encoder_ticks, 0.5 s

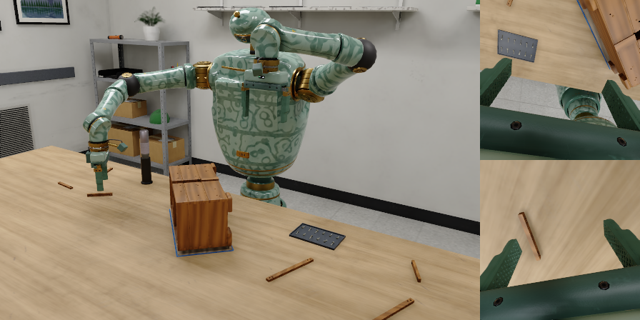R joints 93 44 -107 73 -111 82 -126, 569 -334 78, 0 0 -100, 75 66 1, 100. L joints 134 48 -108 95 155 -120 86, 486 269 386, 0 -1 -100, 0 -100 1, 110. Torso joints 299. Base. Camera 1472 801 626, -81 -50 -32, -53 85 2
3110,2551,836,2876,782,2982,609,100,3577,2591,824,3132,3811,681,3031,110,299,0,0,2048

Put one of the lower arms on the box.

3096,2566,835,2885,780,2966,611,44,3577,2591,824,3133,3811,681,3032,110,299,0,0,2048
